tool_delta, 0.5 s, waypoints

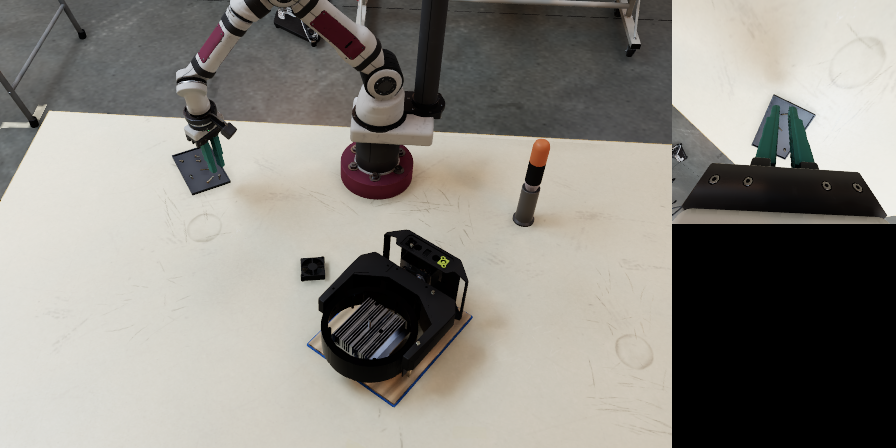R -277 1191 1290, 8 99 8, -69 11 -72, 12. Camera 1267, 0 73 68, 100 0 0

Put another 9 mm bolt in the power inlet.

R381510523487494478500
